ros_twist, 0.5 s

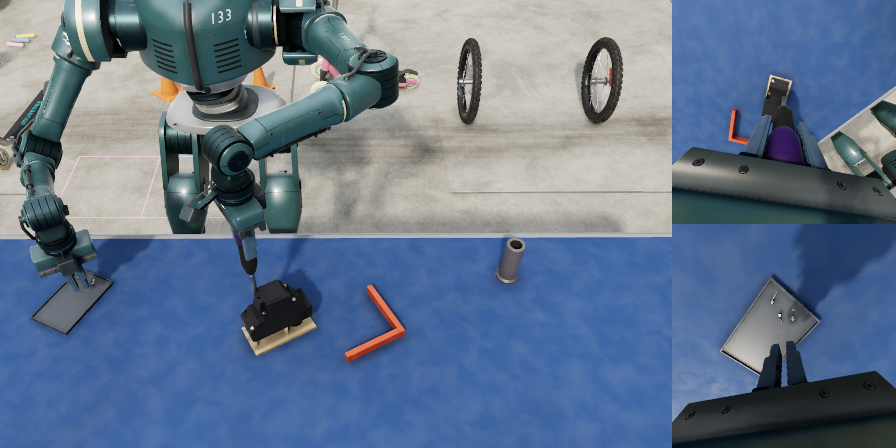R 451 -251 52, 1 0 -100, -47 89 0, 9. L 530 125 257, 1 1 -100, -85 -52 -1, 35. Base. Camera 1233 290 1035, -69 -1 -72, 0 100 -1

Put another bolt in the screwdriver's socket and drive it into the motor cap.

right_twist: {linear: {x: 0.000, y: 0.000, z: 0.000}, angular: {x: 0.00, y: 0.00, z: 0.00}}
right_gripper: {position: 0.009}
left_twist: {linear: {x: 0.000, y: 0.001, z: -0.001}, angular: {x: 0.00, y: 0.00, z: 0.00}}
left_gripper: {position: 0.000}
cmd_vel: {linear: {x: 0.000, y: 0.000}, angular: {z: 0.000}}
